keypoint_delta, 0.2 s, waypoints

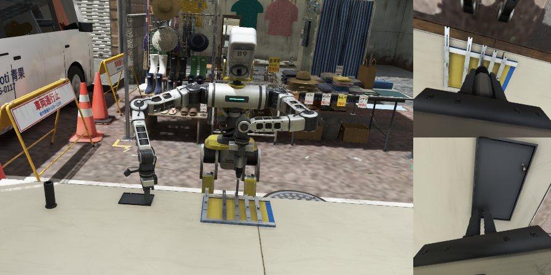R -229 826 1403, 1 100 1, -30 -1 95, 9. L 184 680 1469, 0 100 1, 100 0 -5, 30. Base. Camera 1608, 2 34 94, 100 -5 0

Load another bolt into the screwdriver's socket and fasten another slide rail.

R500504501501500496499500504 L500499500469499502529499499
